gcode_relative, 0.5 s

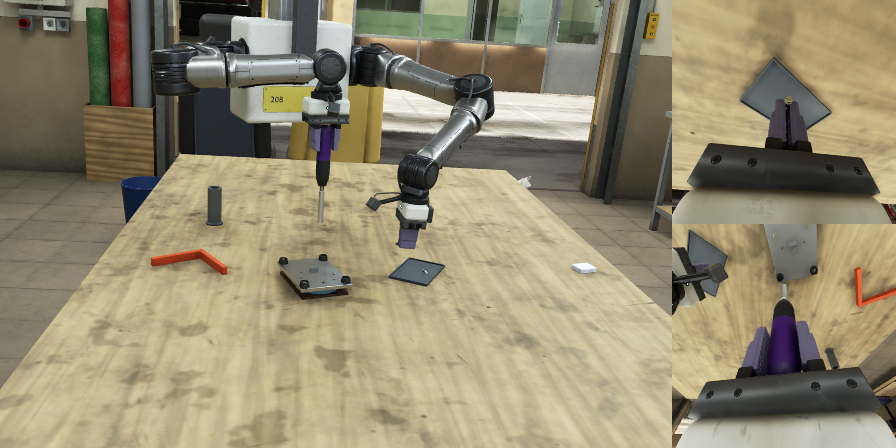R 481 -82 309, 0 1 -100, -4 -100 -1, 32. L 553 115 83, -2 -5 -100, -96 27 0, 3. Base. Camera 1943 -690 633, -87 39 -31, 39 92 6

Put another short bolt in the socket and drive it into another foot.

T1 G91 G1 X2.6 Y71.6 Z3.8 A0.0 B0.0 C0.0 S0.0
T2 G91 G1 X-48.0 Y-62.1 Z0.2 A-36.6 B9.0 C5.7 S0.0
